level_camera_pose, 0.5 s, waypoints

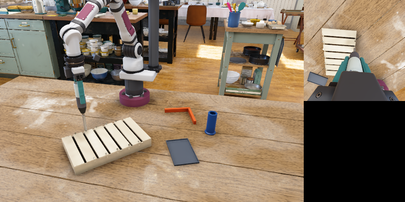R -278 420 809, 0 100 0, -50 0 86, 35. Camera 1376, 0 47 88, 100 0 0
R430605452500600500450500586035

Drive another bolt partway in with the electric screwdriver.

R430605453500600500450500586001
